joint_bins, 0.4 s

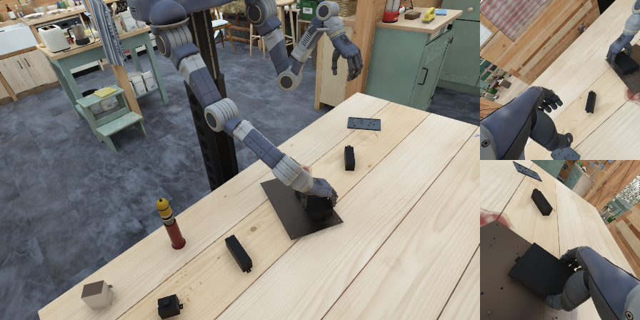R joints 2 49 -1 22 40 -62 -82, 616 -109 801, -3 2 -100, 42 91 0, 67, tips 15 6 124, 21 88 126, 4 89 126, -12 89 122, -28 87 109. L joints 12 29 11 120 15 -115 -22, 442 271 1082, 0 0 -100, -99 17 0, 59, tips 15 -10 124, 21 -84 125, 4 -84 125, -13 -84 122, -27 -86 109. Torso joints 676. Base. Camera 1007 -695 1562, -63 47 -62, 66 74 -12

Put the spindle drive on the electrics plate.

128 128 128 128 128 128 128 210 129 115 128 128 137 128 128 135 128 128 134 128 128 133 127 128 128 128 128 128 128 128 157 128 128 128 128 128 128 128 128 128 128 128 128 128 128 128 128 128 128 128
